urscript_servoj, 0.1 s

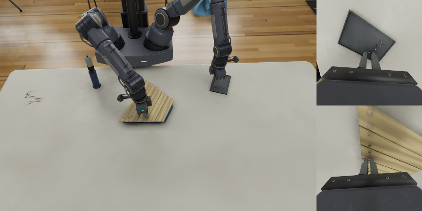R joints -20 70 11 61 -25 57 -56, 561 83 51, 0 15 -99, -100 -9 -1, 6. L joints 46 27 4 110 -31 33 -101, 332 459 29, 0 0 -100, 99 12 0, 12. Torso joints 478. Base. Camera 1290 173 1011, -63 -2 -77, 1 100 -4
servoj([-0.3437, 1.2167, 0.1981, 1.0701, -0.4399, 0.9969, -0.9723]) # right
rq_move(241) # right
servoj([0.8033, 0.4719, 0.0778, 1.9176, -0.5425, 0.5804, -1.7587]) # left
rq_move(227) # left
set_torso([0.478])
set_base([0.000, 0.000, 0.0000])

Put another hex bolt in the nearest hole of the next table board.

servoj([-0.3430, 1.2168, 0.1991, 1.0699, -0.4383, 0.9985, -0.9729]) # right
rq_move(255) # right
servoj([0.8005, 0.4825, 0.0725, 1.9174, -0.5495, 0.5690, -1.7515]) # left
set_base([0.000, 0.000, 0.0001])
